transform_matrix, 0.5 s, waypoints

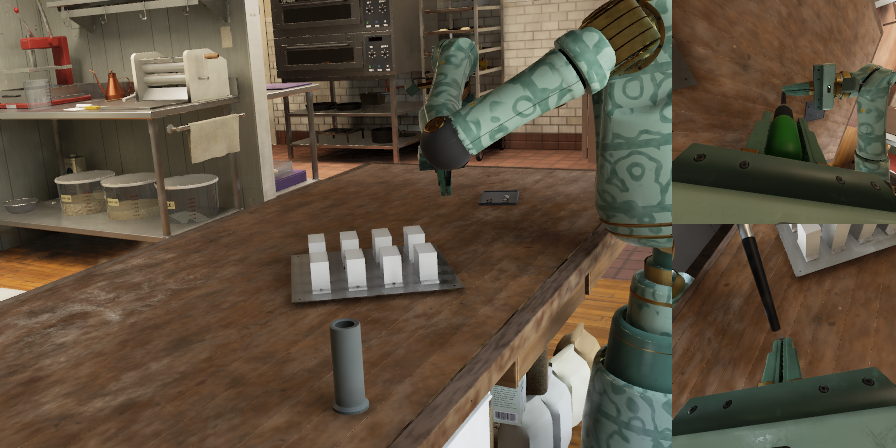R 529 -101 83, -36 61 -71, 86 50 0, 2. L 471 -2 229, 30 -51 -81, 9 -83 55, 34. Base. Camera -202 1546 476, 52 -82 -25, -85 -52 -7
right matrix: -0.353 0.865 -0.357 0.529 0.612 0.502 0.612 -0.101 0.708 -0.003 -0.706 0.083; gripper: 0.002
left matrix: 0.951 0.088 0.298 0.471 0.235 -0.830 -0.507 -0.002 0.203 0.552 -0.809 0.229; gripper: 0.034
base: 0.000 0.000 0.000

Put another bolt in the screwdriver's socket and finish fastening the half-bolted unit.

right gripper: 0.000
left matrix: 0.950 0.087 0.299 0.477 0.235 -0.829 -0.508 -0.003 0.203 0.553 -0.808 0.222; gripper: 0.001
